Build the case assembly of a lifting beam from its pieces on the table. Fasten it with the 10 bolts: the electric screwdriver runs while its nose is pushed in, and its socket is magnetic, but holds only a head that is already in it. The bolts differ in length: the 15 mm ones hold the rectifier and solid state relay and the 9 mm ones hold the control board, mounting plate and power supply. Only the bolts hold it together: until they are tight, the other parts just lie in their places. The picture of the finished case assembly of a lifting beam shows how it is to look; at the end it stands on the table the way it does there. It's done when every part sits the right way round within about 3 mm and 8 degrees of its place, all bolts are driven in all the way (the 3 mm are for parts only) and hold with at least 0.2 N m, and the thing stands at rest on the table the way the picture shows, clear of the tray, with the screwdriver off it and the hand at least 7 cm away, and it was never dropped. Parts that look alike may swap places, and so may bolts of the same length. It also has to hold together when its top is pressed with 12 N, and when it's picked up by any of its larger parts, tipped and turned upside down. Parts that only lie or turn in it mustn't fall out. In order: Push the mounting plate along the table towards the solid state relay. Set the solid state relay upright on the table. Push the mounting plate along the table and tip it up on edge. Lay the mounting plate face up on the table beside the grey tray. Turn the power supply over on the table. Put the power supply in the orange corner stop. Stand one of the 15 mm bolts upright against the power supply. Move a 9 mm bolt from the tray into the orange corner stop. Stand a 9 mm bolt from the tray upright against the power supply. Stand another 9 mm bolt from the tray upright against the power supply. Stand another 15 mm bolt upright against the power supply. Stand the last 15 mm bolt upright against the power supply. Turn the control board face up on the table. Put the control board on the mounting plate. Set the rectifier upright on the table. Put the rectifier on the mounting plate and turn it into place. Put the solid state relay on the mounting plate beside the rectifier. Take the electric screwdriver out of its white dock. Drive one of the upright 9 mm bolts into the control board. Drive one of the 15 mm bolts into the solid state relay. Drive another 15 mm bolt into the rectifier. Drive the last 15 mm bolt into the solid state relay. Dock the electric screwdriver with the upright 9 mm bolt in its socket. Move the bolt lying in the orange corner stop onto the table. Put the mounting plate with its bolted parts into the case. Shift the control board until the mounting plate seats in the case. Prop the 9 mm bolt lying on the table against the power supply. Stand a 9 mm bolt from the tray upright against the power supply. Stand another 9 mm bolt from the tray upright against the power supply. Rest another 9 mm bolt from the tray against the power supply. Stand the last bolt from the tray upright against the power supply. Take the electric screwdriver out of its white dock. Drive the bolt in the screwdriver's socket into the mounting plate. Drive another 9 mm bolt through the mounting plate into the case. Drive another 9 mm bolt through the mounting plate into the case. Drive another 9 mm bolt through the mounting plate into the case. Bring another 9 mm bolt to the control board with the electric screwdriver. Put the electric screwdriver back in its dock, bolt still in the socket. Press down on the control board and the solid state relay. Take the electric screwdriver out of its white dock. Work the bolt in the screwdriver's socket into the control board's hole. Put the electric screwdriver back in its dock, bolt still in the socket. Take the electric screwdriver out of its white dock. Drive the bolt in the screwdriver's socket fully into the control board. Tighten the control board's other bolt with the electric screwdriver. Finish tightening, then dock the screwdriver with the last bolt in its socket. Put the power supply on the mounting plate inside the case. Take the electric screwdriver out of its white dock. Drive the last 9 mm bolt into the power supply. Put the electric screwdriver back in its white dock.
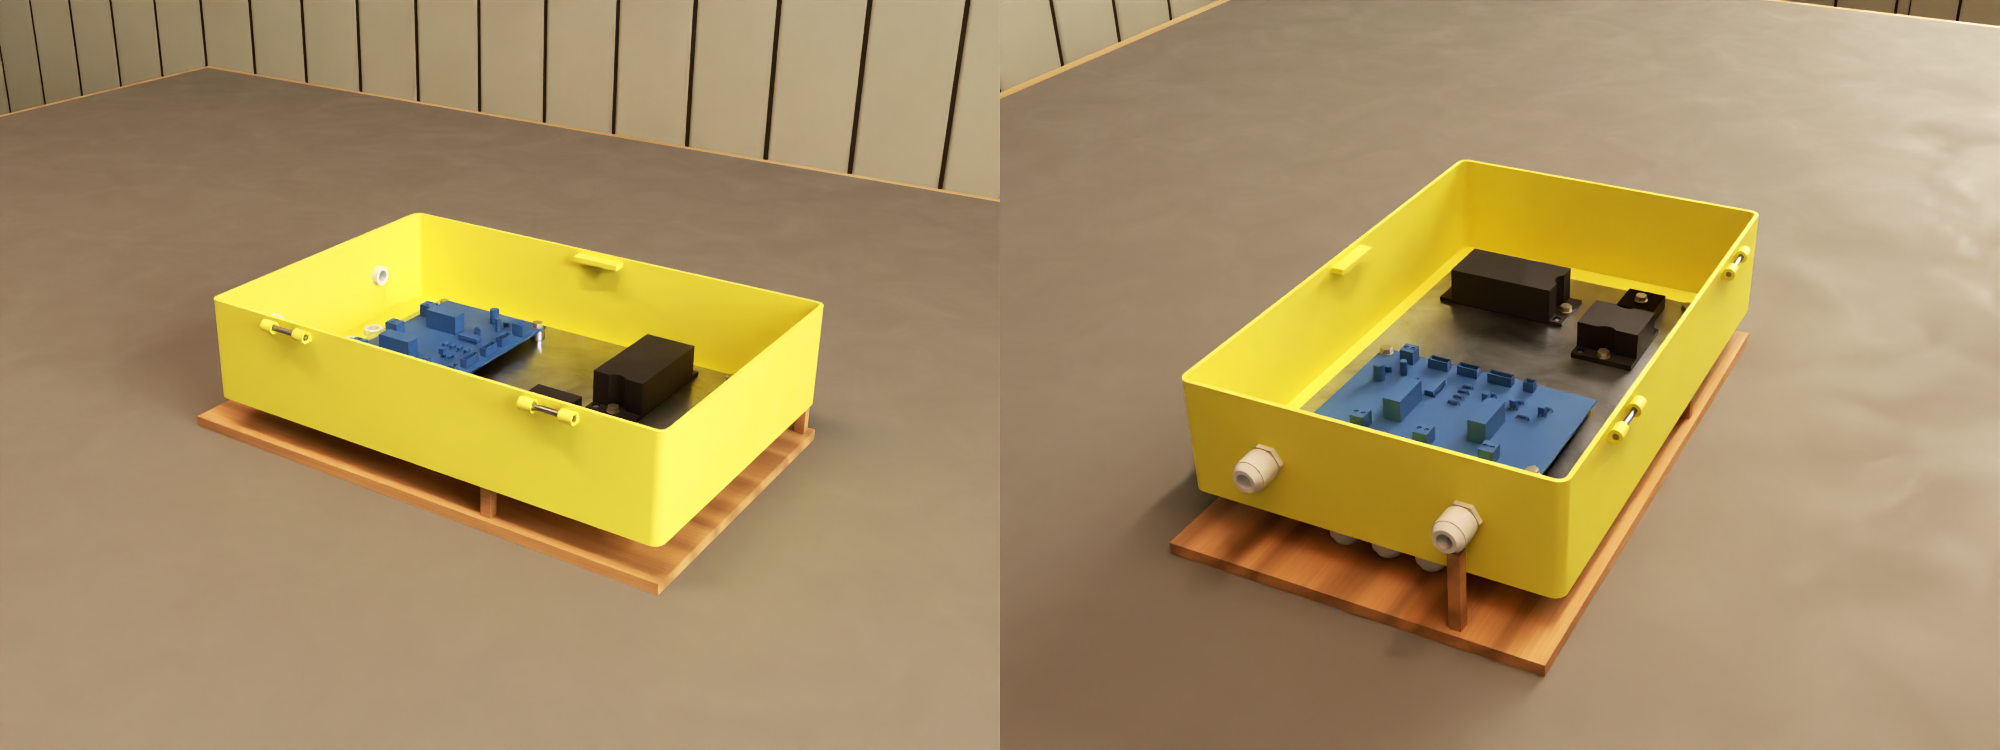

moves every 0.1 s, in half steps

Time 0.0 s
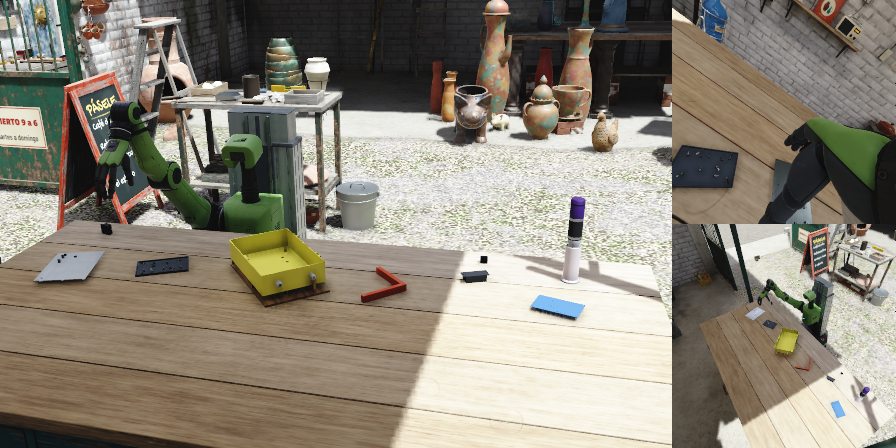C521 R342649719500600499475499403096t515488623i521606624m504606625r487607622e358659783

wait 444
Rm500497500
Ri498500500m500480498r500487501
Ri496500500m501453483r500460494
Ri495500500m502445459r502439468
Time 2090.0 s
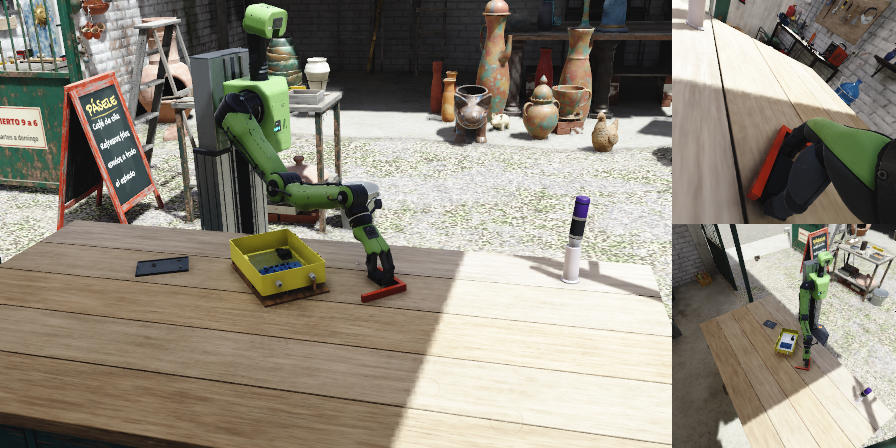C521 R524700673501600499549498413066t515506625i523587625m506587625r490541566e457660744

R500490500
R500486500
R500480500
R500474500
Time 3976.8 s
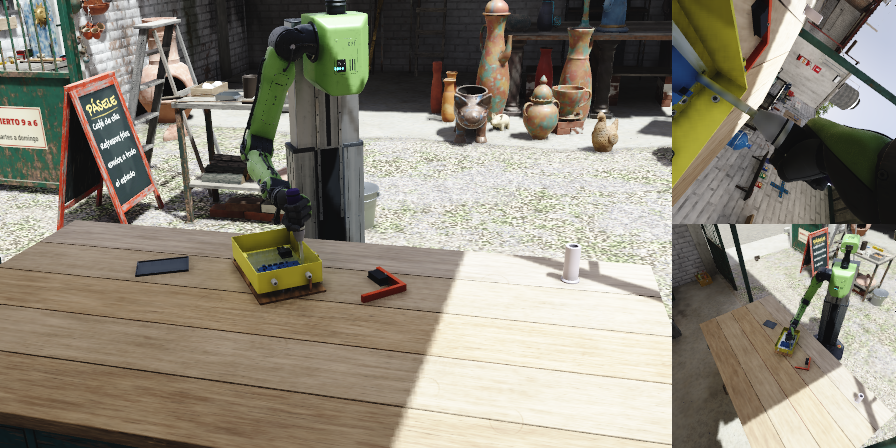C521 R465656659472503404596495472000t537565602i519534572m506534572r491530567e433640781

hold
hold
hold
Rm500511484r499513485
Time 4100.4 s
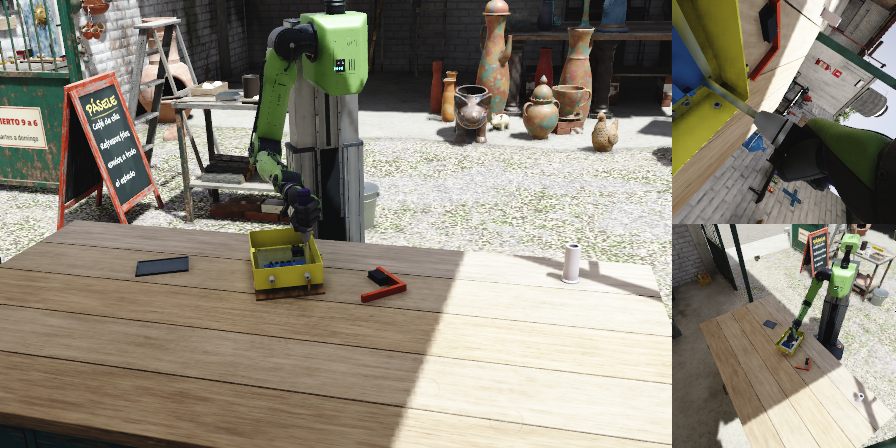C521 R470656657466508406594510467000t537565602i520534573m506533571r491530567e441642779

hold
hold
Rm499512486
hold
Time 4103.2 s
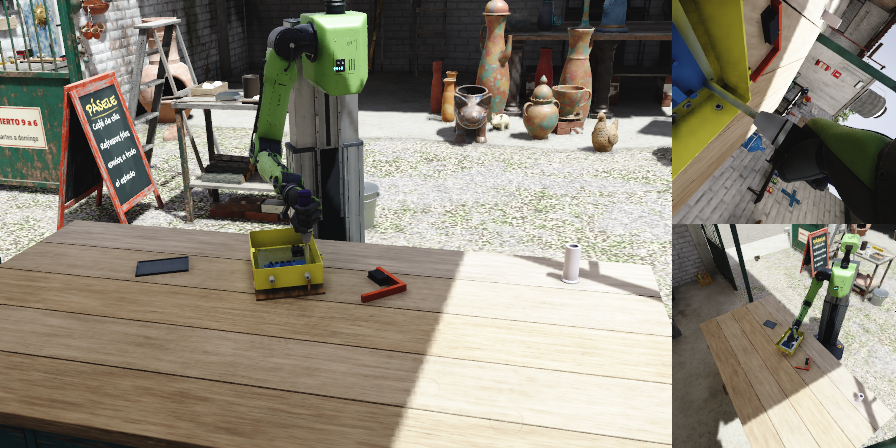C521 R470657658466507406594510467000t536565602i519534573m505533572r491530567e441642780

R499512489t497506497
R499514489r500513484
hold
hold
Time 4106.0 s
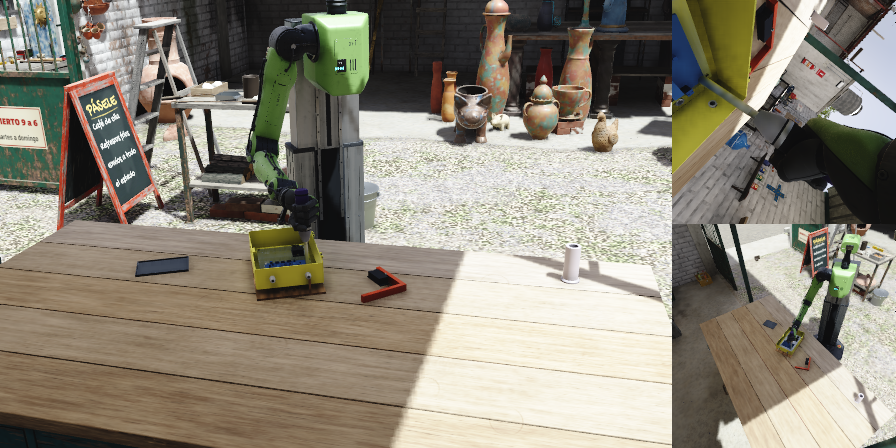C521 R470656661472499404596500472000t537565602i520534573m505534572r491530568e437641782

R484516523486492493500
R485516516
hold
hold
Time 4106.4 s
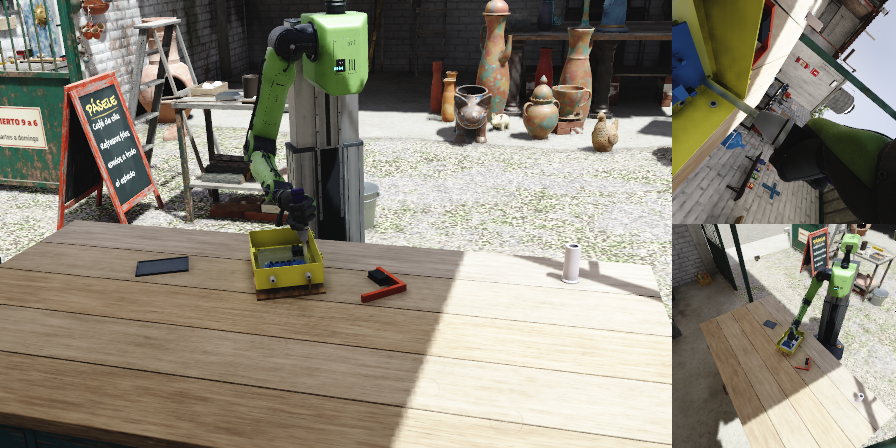C521 R468656663474496404596496474000t537565602i520534573m505533572r491530567e436641784

hold
Rt498507495
hold
R496514502496500502500
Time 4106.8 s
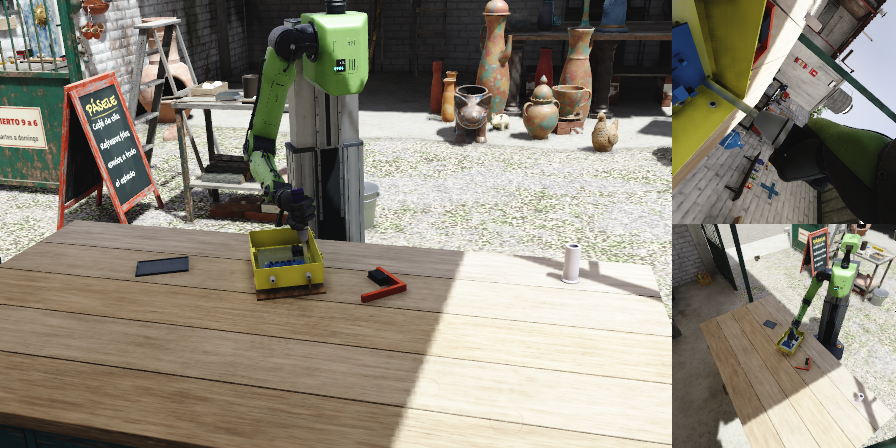C521 R468656663474496403597496474000t537566601i520534573m505533572r491530567e435641784

R500514496502502504500i502511482r500513484
R503512492504502505500
R504510489505504506500t497506497
R505508487507504506500
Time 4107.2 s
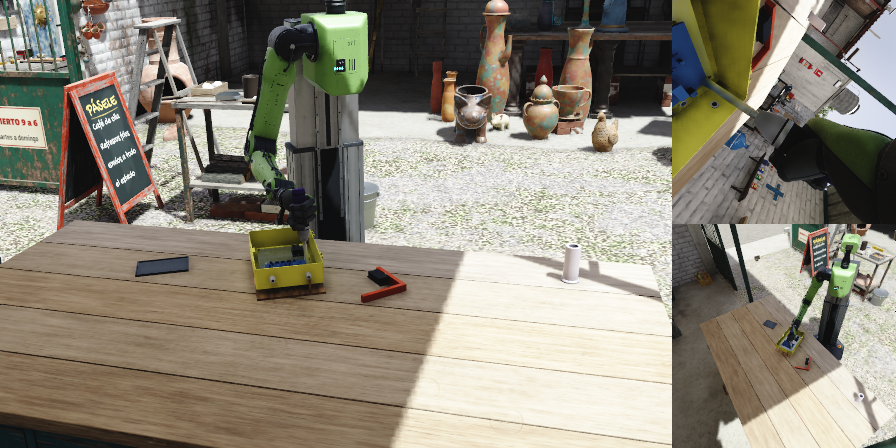C521 R468656661472499404596499472000t537566601i520534572m506533571r491530567e437641783

R505508487508504507500
R504504489507504506500
R504502489507504506500r499513484
R505500487507504506500
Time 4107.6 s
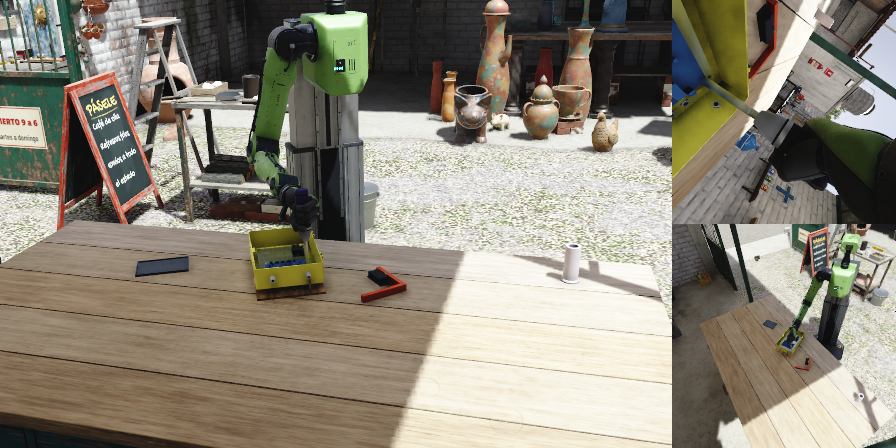C521 R469656659468505405595505468000t537566601i520534572m506533571r492529567e439641781

R507500486508504507500
R506500488507502506500
R503500492
R502502495501500502500
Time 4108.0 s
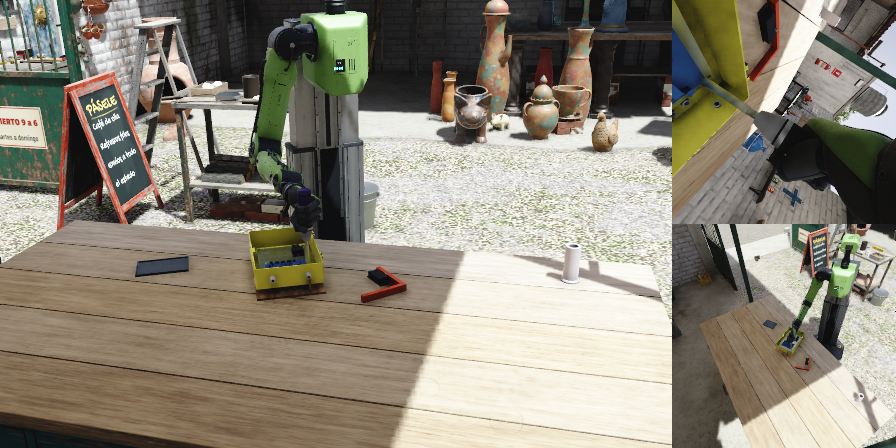C521 R470656658466509406594509467000t537566601i520534572m506533571r492529567e441642779

R500502496
Rr498513484
Rt496505497
hold
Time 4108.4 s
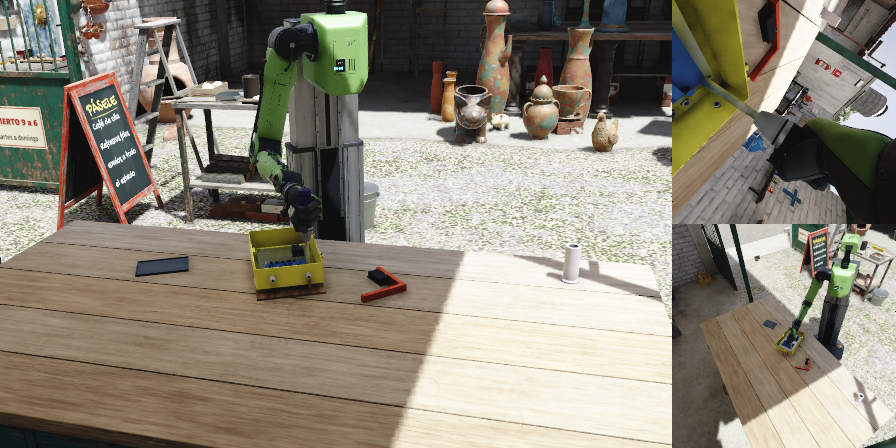C521 R470656658466509406594510467000t537565602i519534572m506533571r491529567e441642779

hold
hold
hold
hold
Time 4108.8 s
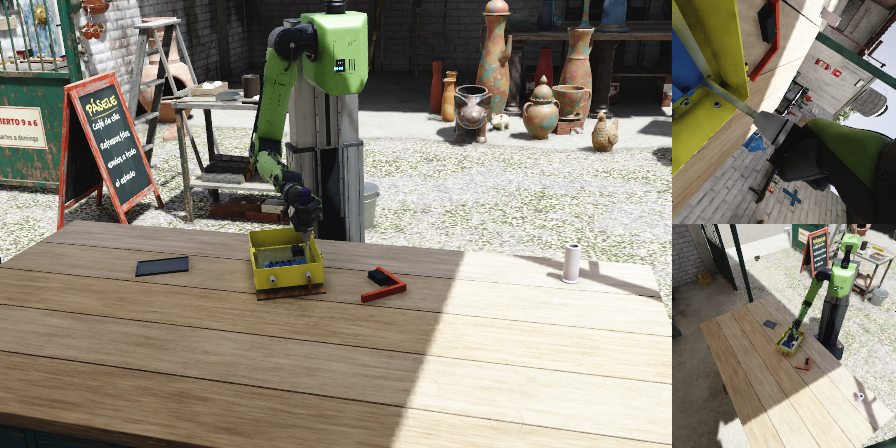C521 R470656658466509406594510467000t537565601i519534572m506533571r491529567e441642779

hold
Rr499513485
hold
hold
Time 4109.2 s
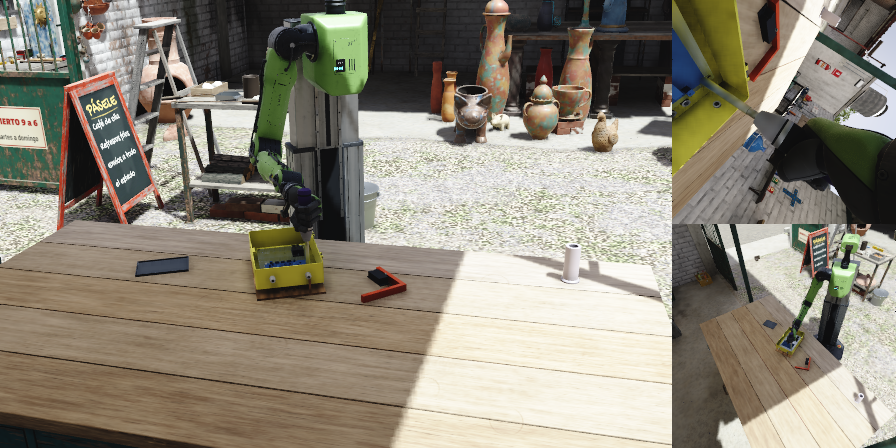C521 R470656658466509406594510467000t537565601i519534572m506533571r491529567e441642779

hold
Rt497505498
hold
hold
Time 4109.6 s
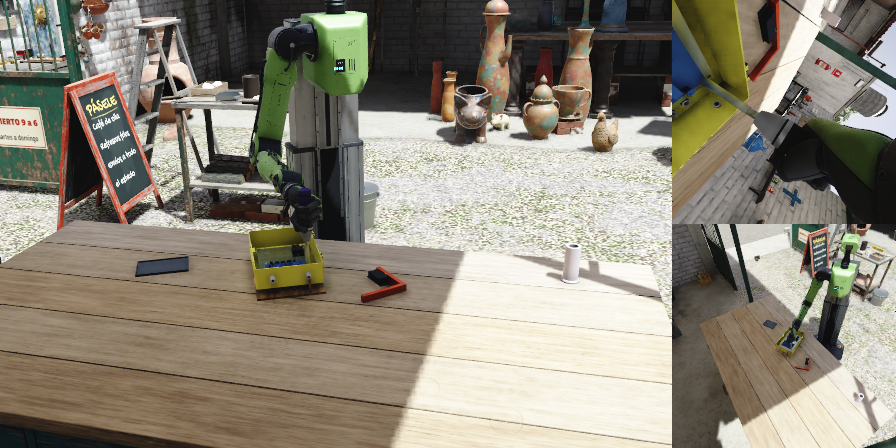C521 R470656658466509406594510467000t537565602i519534572m506533571r491529567e441642779

Rm500512486
hold
hold
hold
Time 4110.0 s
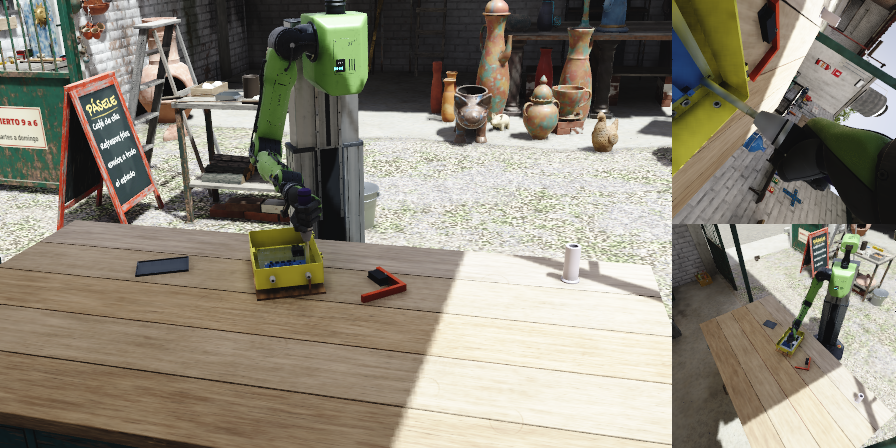C521 R470656658466509406594510467000t537565602i519534572m505533571r491529567e441642779

hold
hold
hold
Rt497506496
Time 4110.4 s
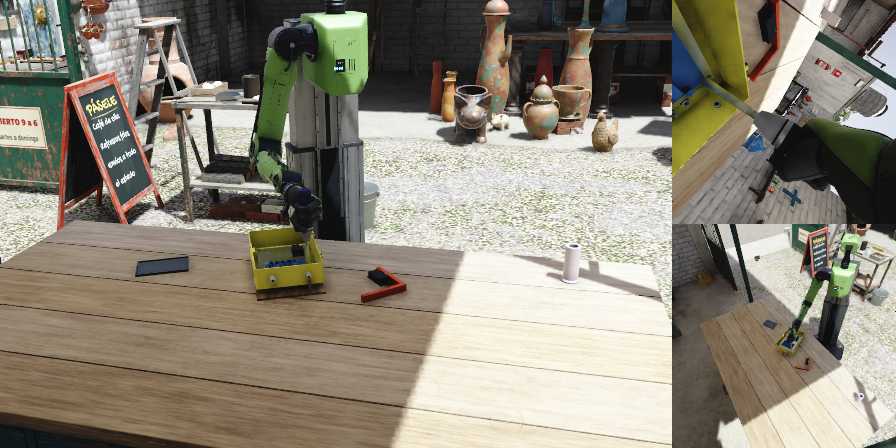C521 R470656658466509406594510467000t537565602i519534572m505533571r491529567e441642779

hold
Rr499514485
hold
hold
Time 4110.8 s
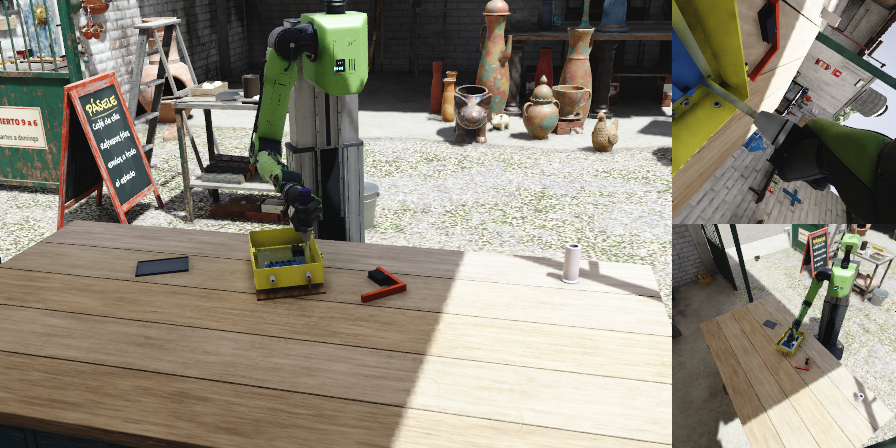C521 R470656658466509406594510467000t537565601i519534572m505533571r491529567e441642779

hold
hold
hold
hold
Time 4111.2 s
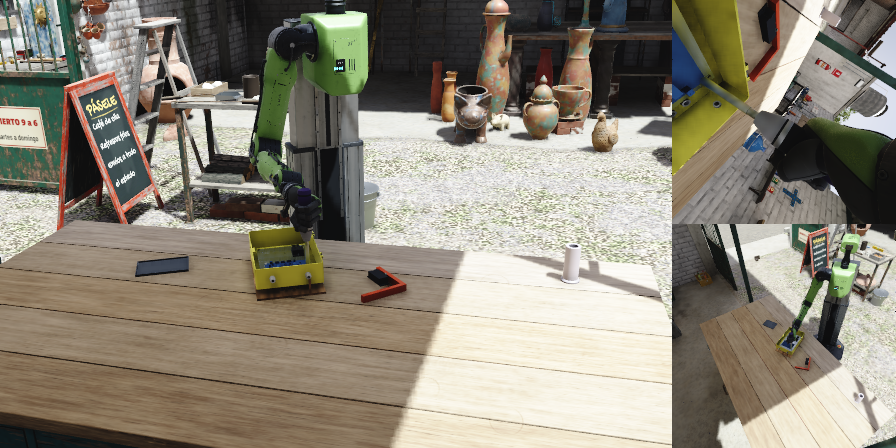C521 R470656658466509406594510467000t537565601i519534572m505533571r491529567e441642779

hold
hold
hold
hold
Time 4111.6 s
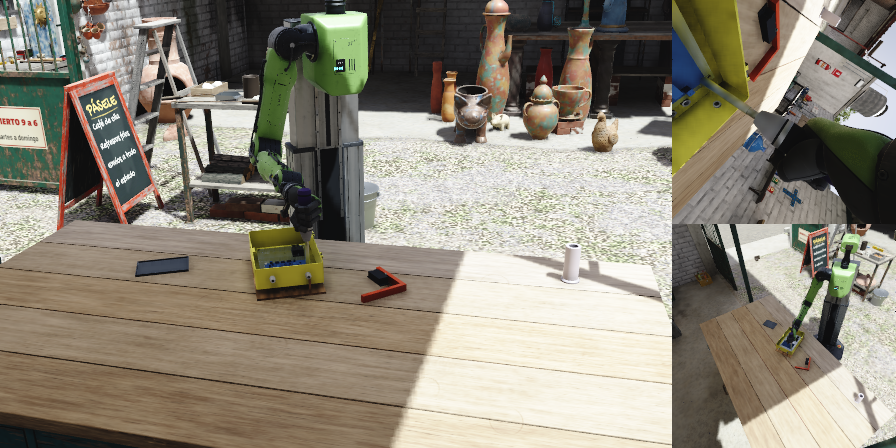C521 R470656658466509406594510467000t537565601i519534572m505533571r491529567e441642779

Rr499514486
Rt498505497
hold
hold
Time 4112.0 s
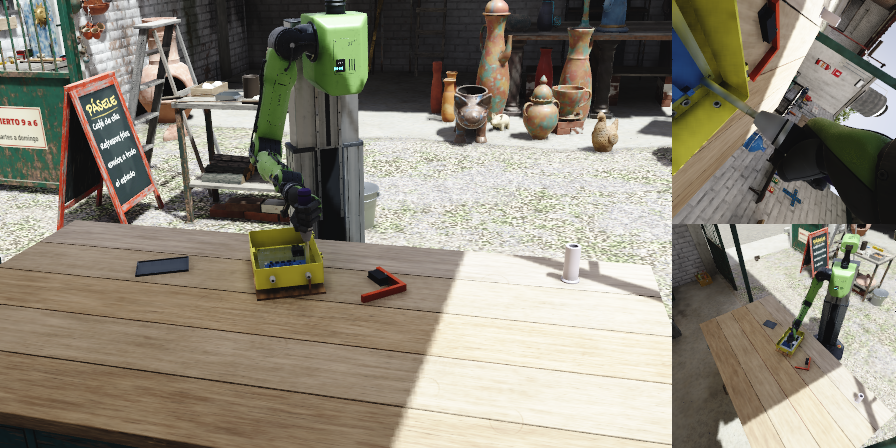C521 R470656658466509406594510467000t537565601i519534572m505533571r491530567e441642779

hold
Rt497505498
hold
hold
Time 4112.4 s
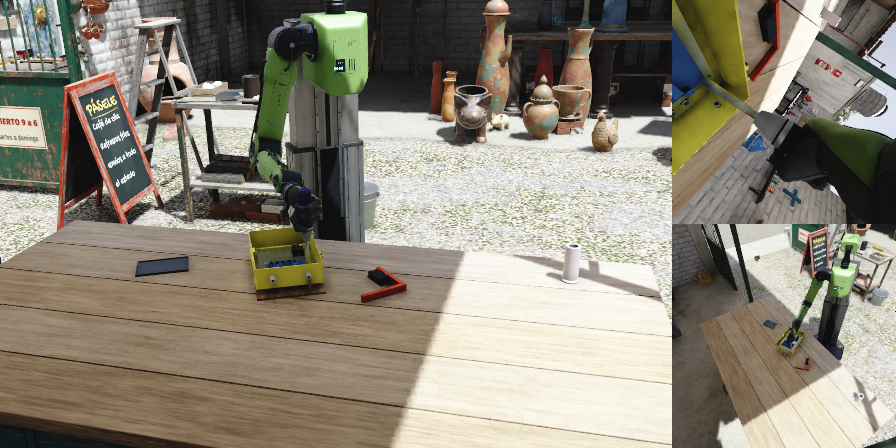C521 R470656658466509406594510467000t537565602i519534572m505533571r491530567e441642779

Rr498513485
hold
hold
hold
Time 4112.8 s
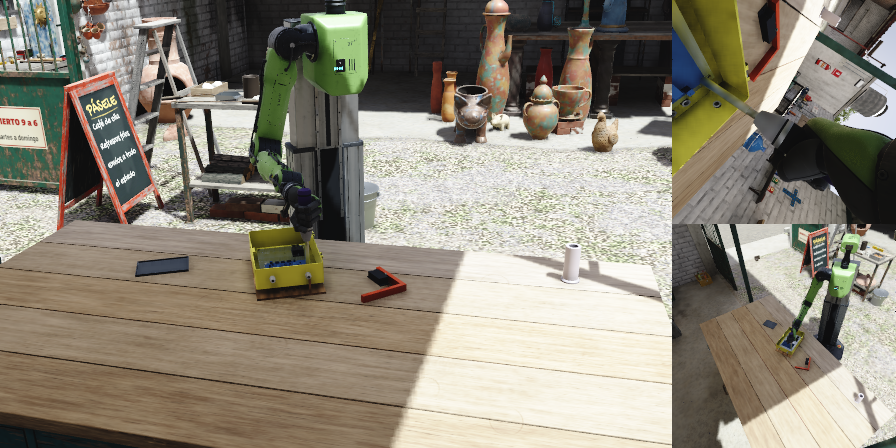C521 R470656658466509406594510467000t537565602i519534572m505533571r491530567e441642779

hold
Rt497506496r499513485
hold
hold
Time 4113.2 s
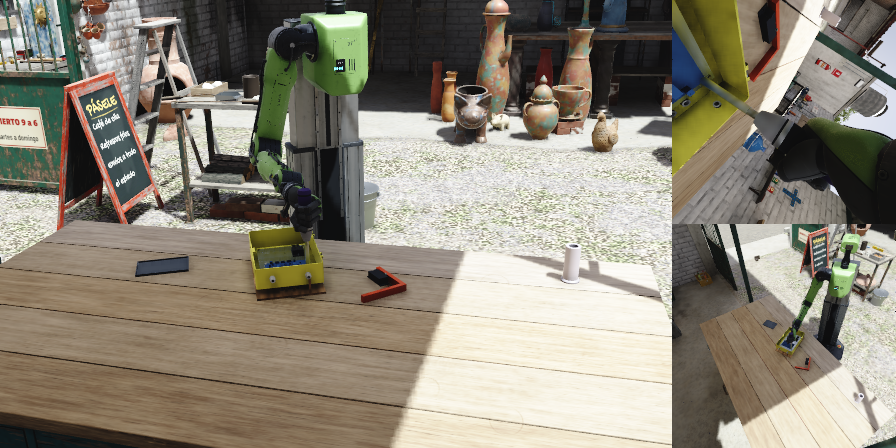C521 R470656658466509406594510467000t537565602i519534572m505533571r491530567e441642779

hold
hold
hold
hold
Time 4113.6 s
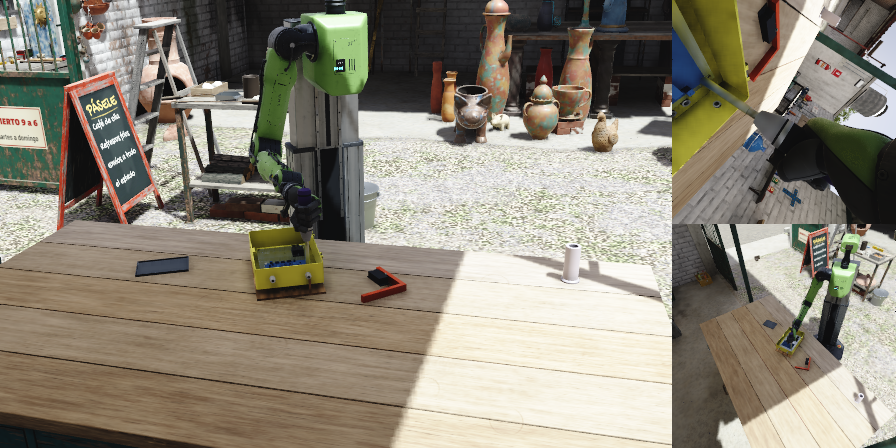C521 R470656658466509406594510467000t537565601i519534572m505533571r491530567e441642779

hold
hold
hold
Rt497505497
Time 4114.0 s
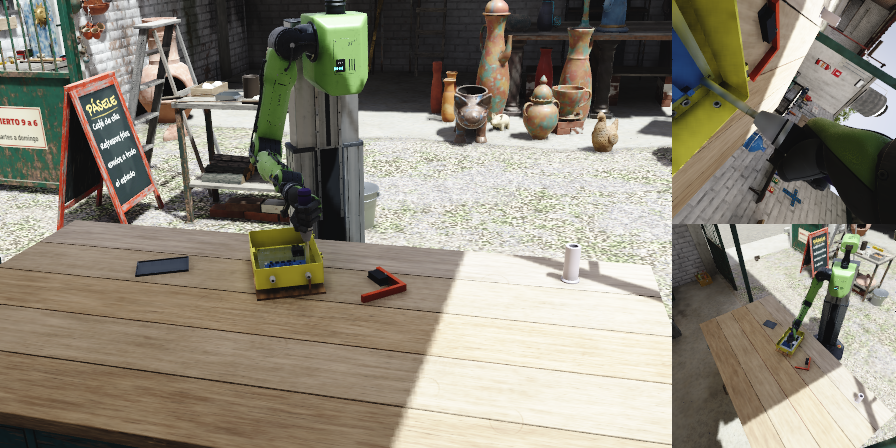C521 R470656658466509406594510467000t537565601i519534572m505533571r491530567e441642779

hold
hold
Rm500513487
hold
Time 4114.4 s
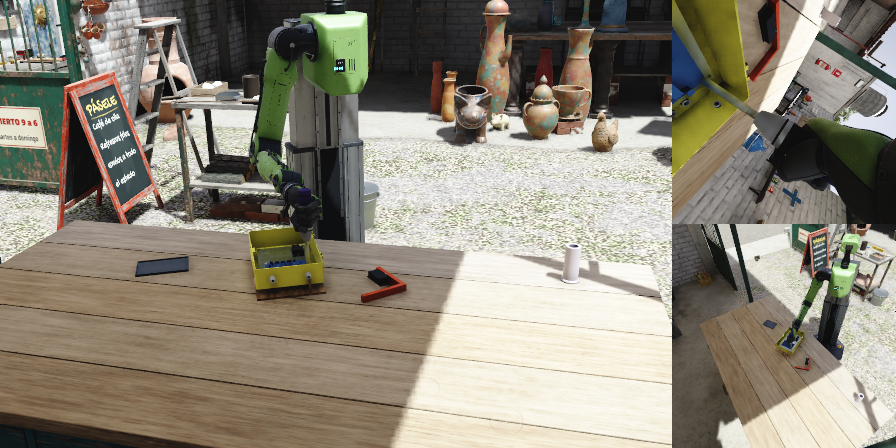C521 R470656658466509406594510467000t537565601i519534572m505533571r491530567e441642779

Rt497505498i503511483
hold
Rm500512486
hold
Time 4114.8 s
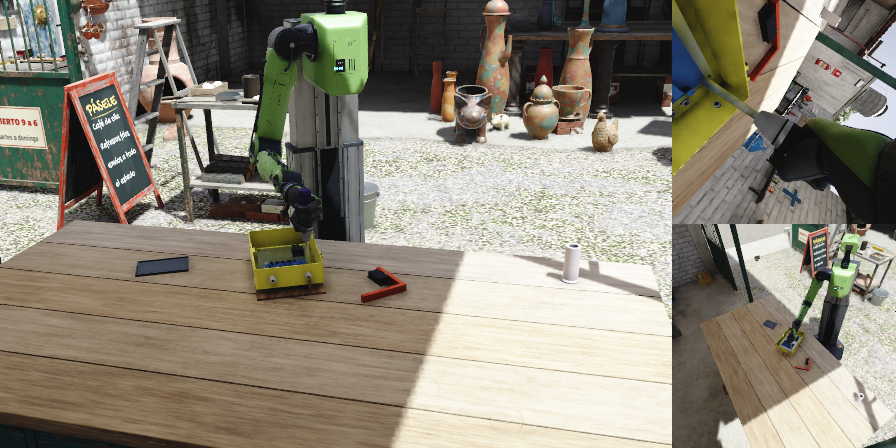C521 R470656658466509406594510467000t537565602i520534573m505533572r491530567e441642779

hold
hold
Rr499513484
hold
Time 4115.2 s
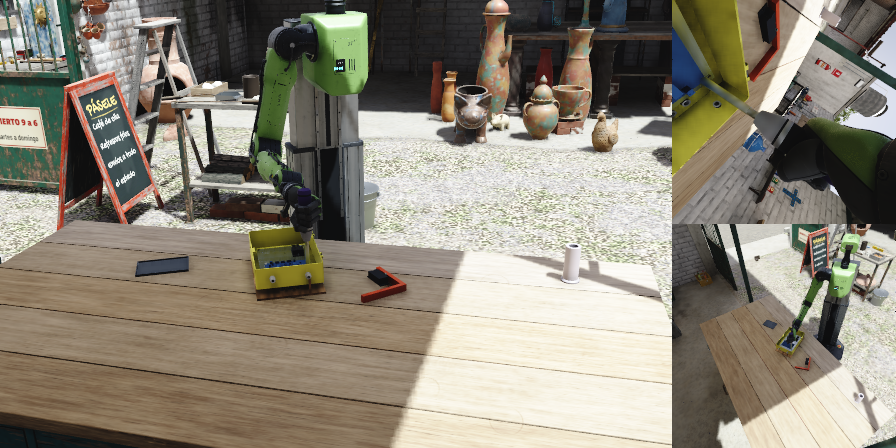C521 R470656658466509406594510467000t537565602i520534573m505533572r491530567e441642779

hold
hold
hold
Rt497506496
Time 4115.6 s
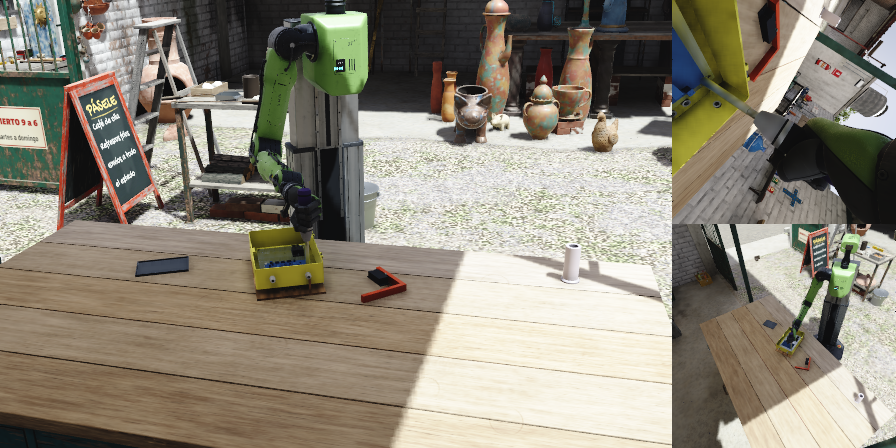C521 R470656658466509406594510467000t537565602i520534573m505533572r491529567e441642779

hold
hold
Ri502511482
hold
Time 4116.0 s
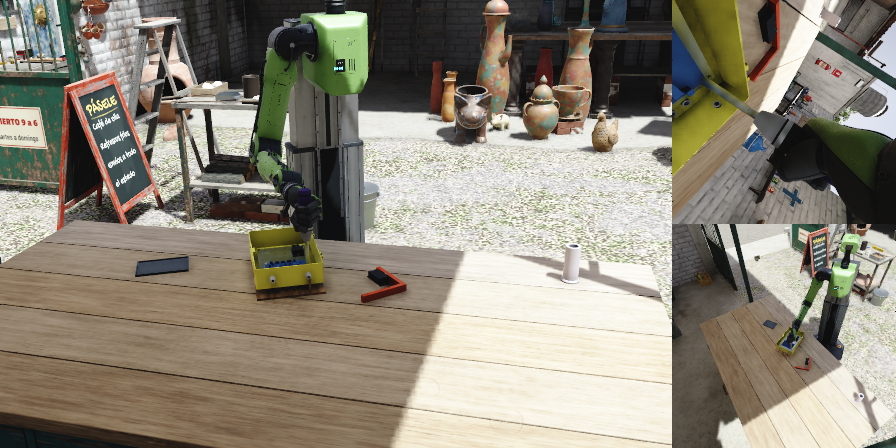C521 R470656658466509406594510467000t537565601i520534573m505533572r491529567e441642779

hold
hold
hold
hold
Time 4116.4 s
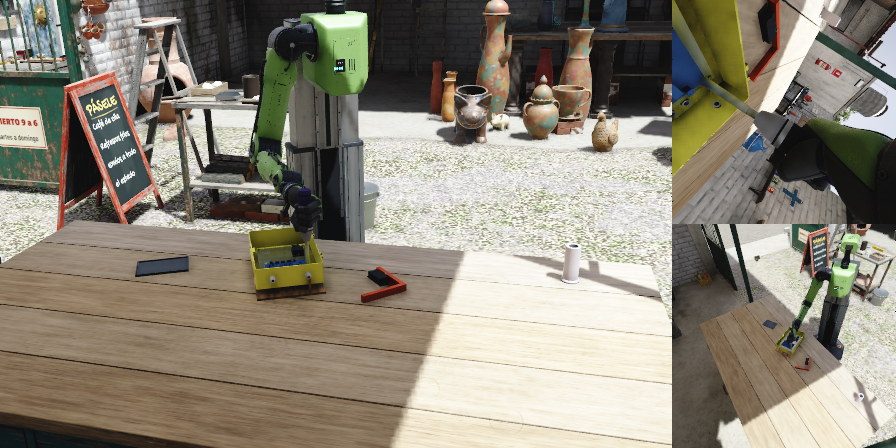C521 R470656658466509406594510467000t537565601i519534573m505533572r491529567e441642779

Rt497505497
hold
Rm500512485r499513485
hold
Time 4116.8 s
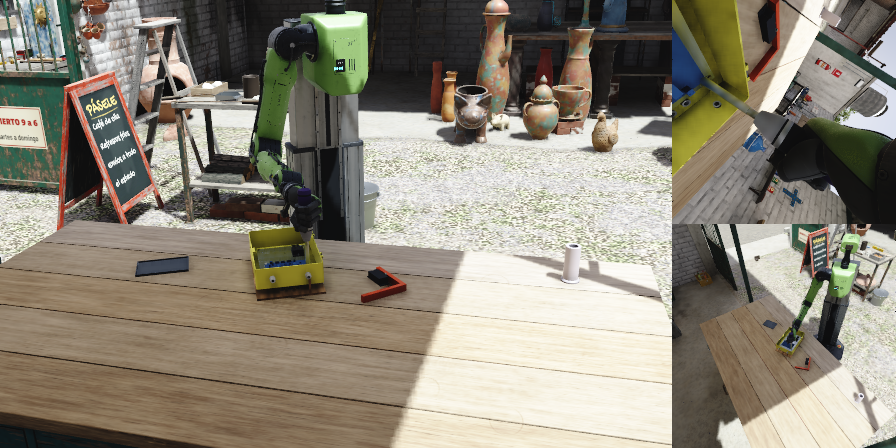C521 R470656658466509406594510467000t537565601i519534573m505533571r491529567e441642779

Rt497505498
hold
hold
hold
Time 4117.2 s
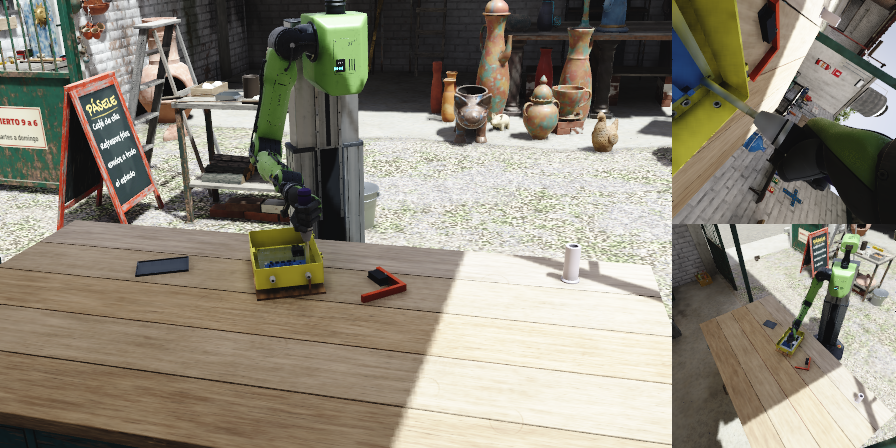C521 R470656658466509406594510467000t537565602i519534573m505533571r491530567e441642779

Rm500512486
hold
hold
hold
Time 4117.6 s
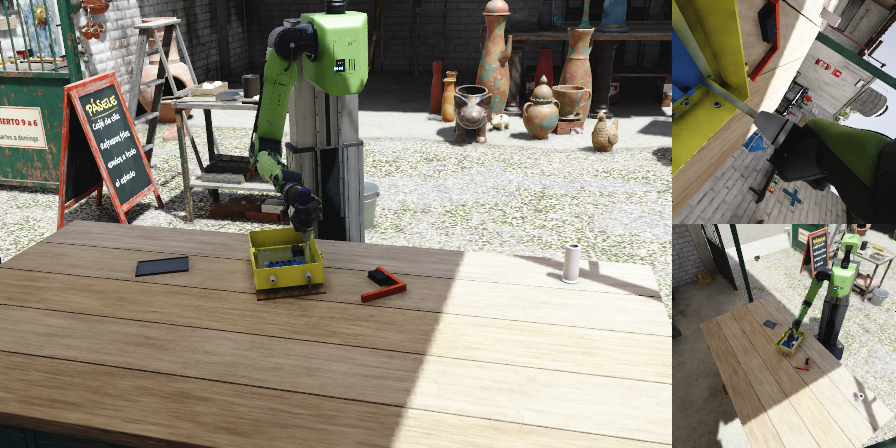C521 R470656658466509406594510467000t537565602i519534573m505533571r491530567e441642779

hold
hold
hold
hold
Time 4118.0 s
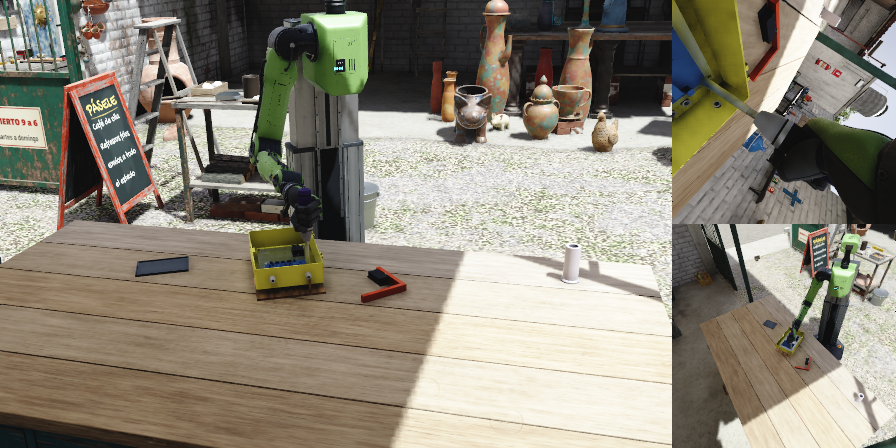C521 R470656658466509406594510467000t537565602i519534573m505533571r491530567e441642779

Rt497506496
hold
hold
hold
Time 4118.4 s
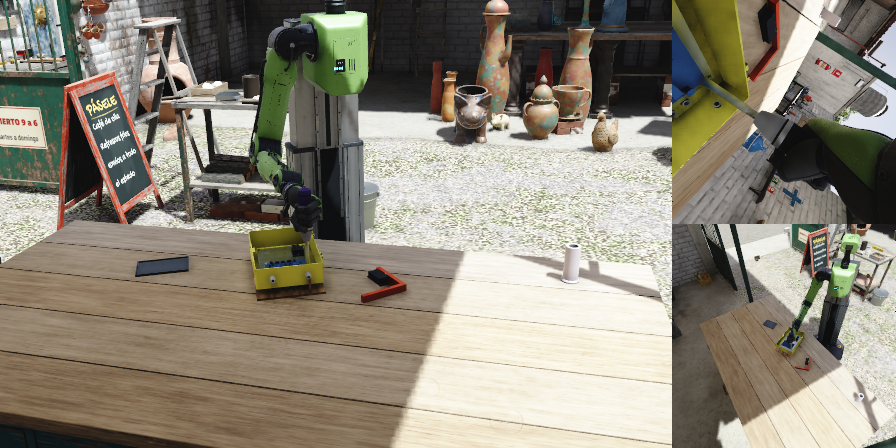C521 R470656658466509406594510467000t537565601i519534573m505533571r491530567e441642779

hold
hold
hold
hold
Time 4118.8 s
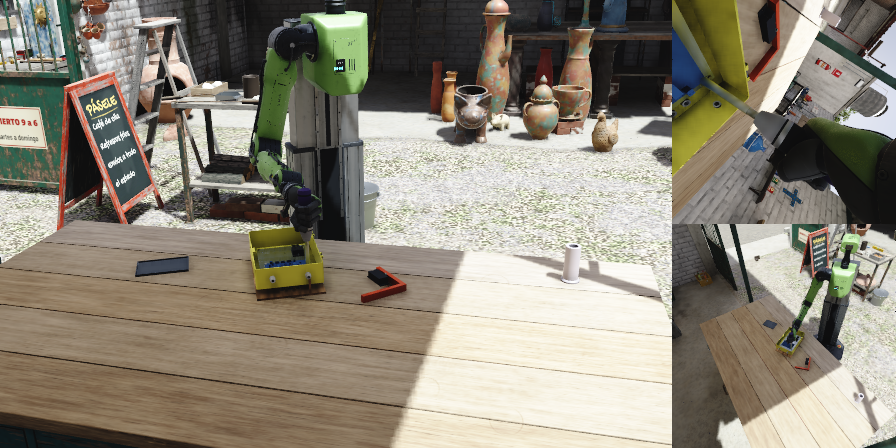C521 R470656658466509406594510467000t537565601i519534573m505533571r491530567e441642779

hold
Rt497505497
hold
hold
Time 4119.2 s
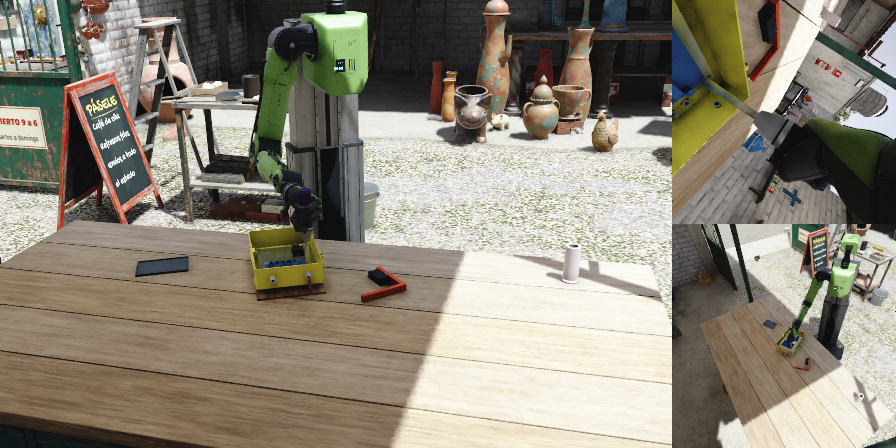C521 R470656658466509406594510467000t537565601i519534573m505533571r491530567e441642779

hold
hold
hold
hold
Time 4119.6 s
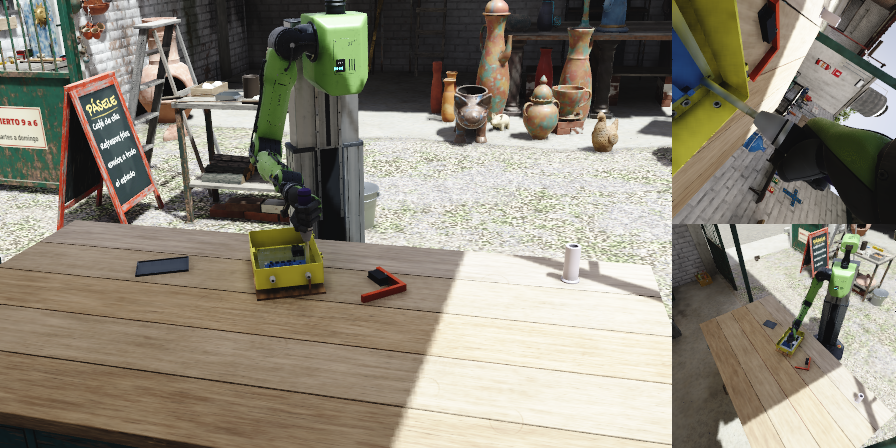C521 R470656658466509406594510467000t537565601i519534573m505533571r491530567e441642779

hold
hold
hold
hold
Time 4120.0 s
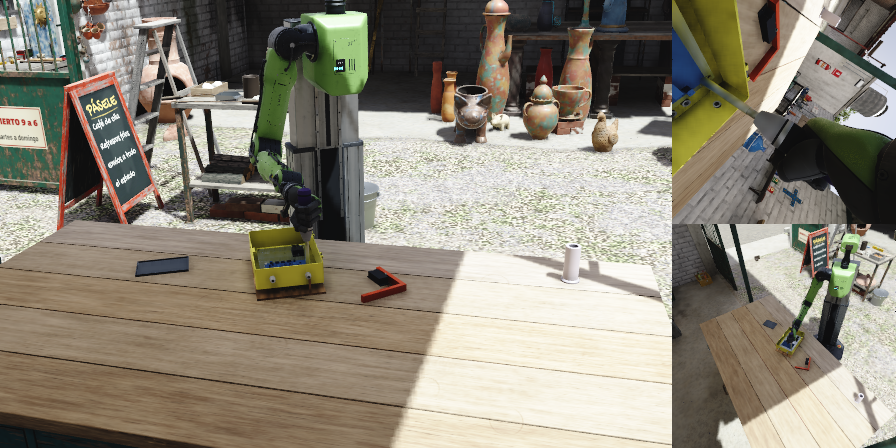C521 R470656658466509406594510467000t537565601i519534573m505533571r491529567e441642779

Ri503511482
hold
hold
hold
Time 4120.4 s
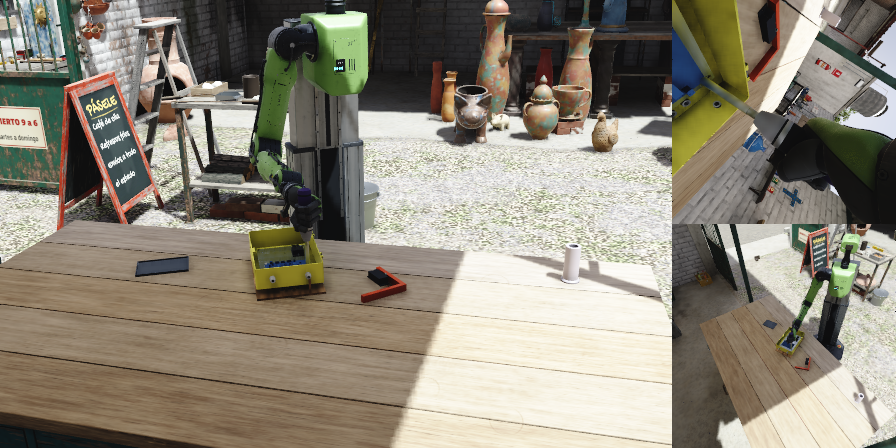C521 R470656658466509406594510467000t537565601i520534573m505533571r491529567e441642779

hold
hold
hold
hold
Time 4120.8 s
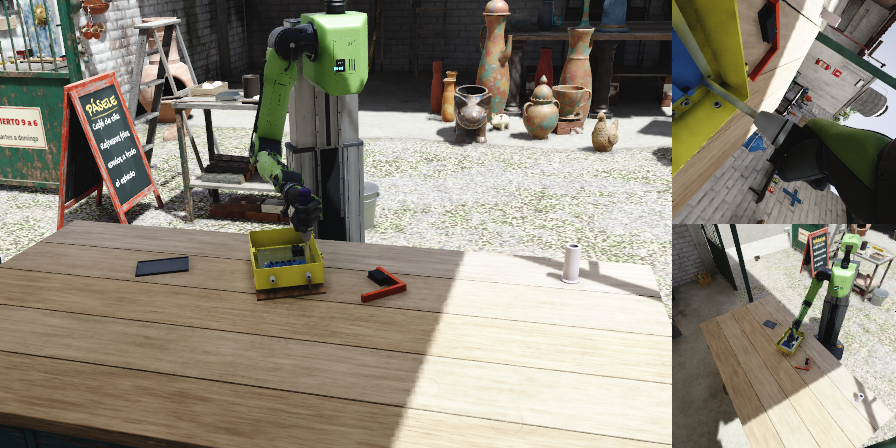C521 R470656658466509406594510467000t537565601i520534573m505533571r491530567e441642779

hold
hold
hold
Rt498506497
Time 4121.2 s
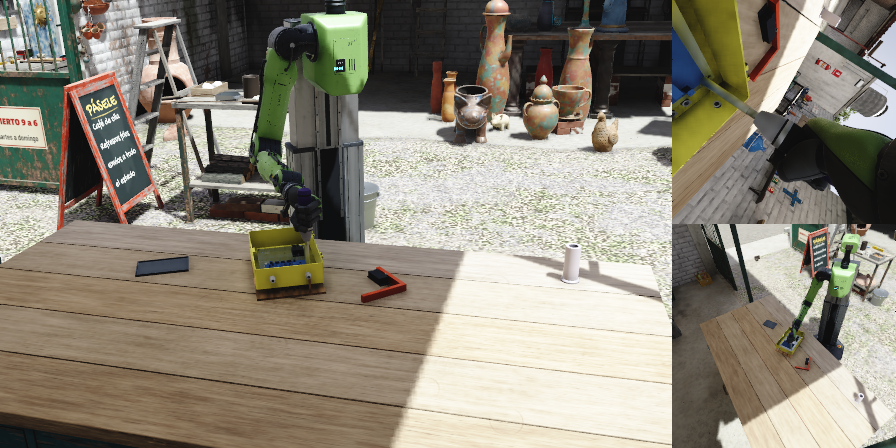C521 R470656658466509406594510467000t537565601i520534573m505533571r491529567e441642779

hold
hold
hold
hold
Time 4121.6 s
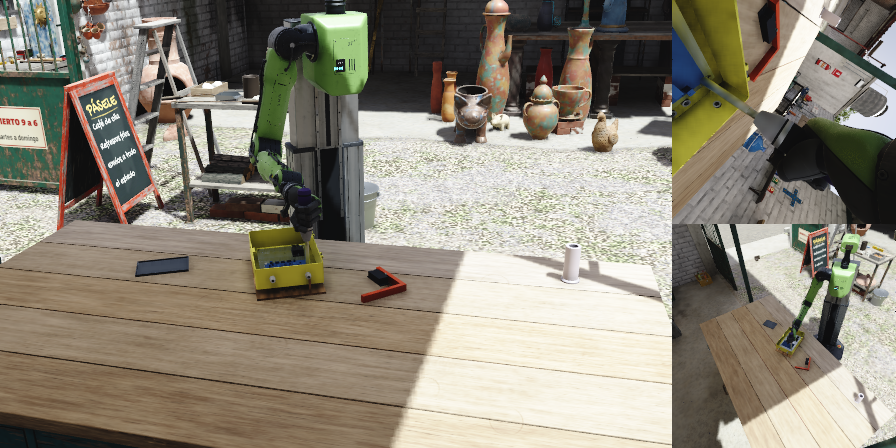C521 R470656658466509406594510467000t537565602i520534573m505533571r491529567e441642779

hold
hold
hold
Rt497506497
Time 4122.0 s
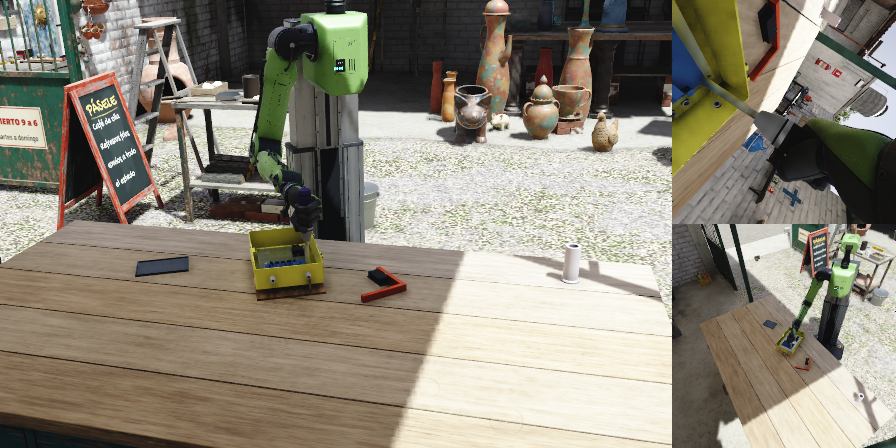C521 R470656658466509406594510467000t537565602i520534573m505533571r491529567e441642779

hold
hold
Rm501513487r498514486
hold
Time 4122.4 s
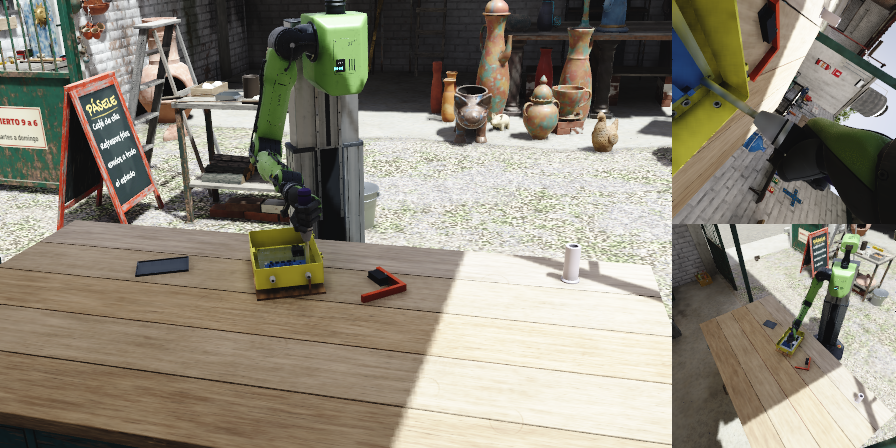C521 R470656658466509406594510467000t537565602i520534573m506533571r491530567e441642779

hold
hold
Rm500512486
Ri502511482
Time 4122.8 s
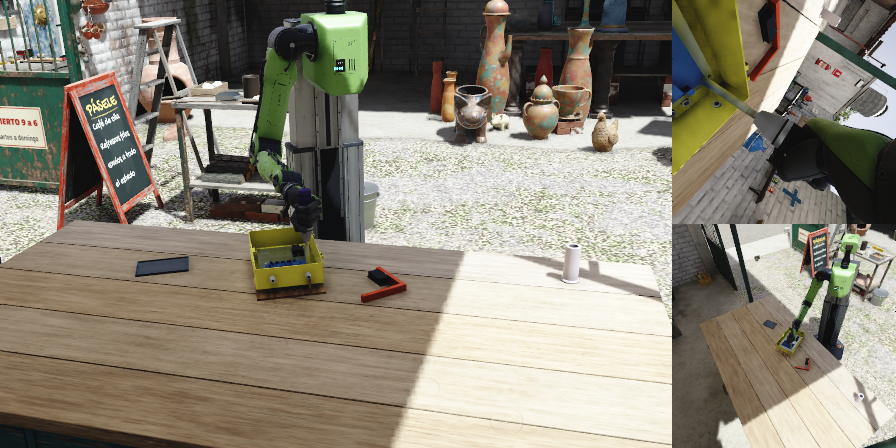C521 R470656658466508406594510467000t537565602i520534573m506533572r491530567e441642779

Rr499513485
hold
hold
hold
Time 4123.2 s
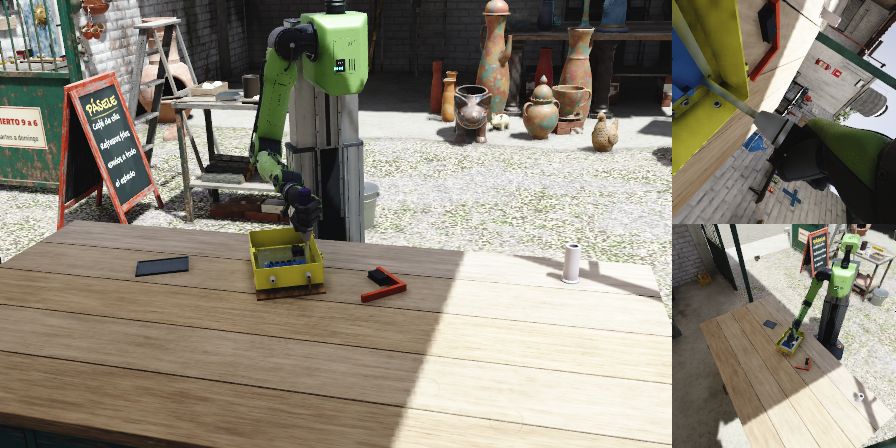C521 R470656658466508406594510467000t537565602i519534573m506533572r491530567e441642779

Rt496506496m500512486
hold
hold
hold
